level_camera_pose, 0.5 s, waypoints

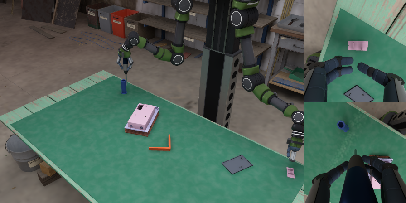R -203 945 1877, 0 100 0, 98 0 -18, 26, tips 0 -21 144, 12 23 146, -12 22 146. L 731 1141 1157, -1 100 0, -36 0 -93, 8, tips 0 13 130, 12 -12 131, -12 -12 131. Base. Camera 1231, -1 55 84, 100 1 0
R449736719500600500598500482026t500500500i500500500m500500500 L683785539499600500464500407008t500500500i500500500m500500500 B500500500

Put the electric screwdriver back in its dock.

R441739751500600502593501463011t500520491i500483494m500483494 L687786535500600500471500404009
